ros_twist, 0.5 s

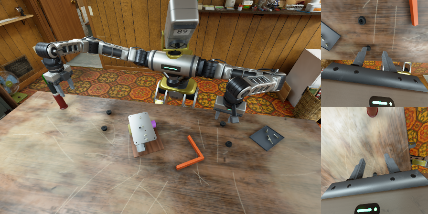R 456 -448 181, 0 -4 -100, -100 -1 0, 56. L 336 325 131, -23 1 -97, -5 -100 0, 45. Base. Camera 871 215 635, -69 -25 -68, -34 94 -1

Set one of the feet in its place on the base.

right_twist: {linear: {x: 0.002, y: 0.009, z: -0.015}, angular: {x: 0.05, y: 0.00, z: -0.01}}
right_gripper: {position: 0.056}
left_twist: {linear: {x: -0.132, y: 0.047, z: -0.108}, angular: {x: 0.02, y: 0.30, z: -0.06}}
left_gripper: {position: 0.045}
cmd_vel: {linear: {x: 0.000, y: 0.000}, angular: {z: 0.000}}
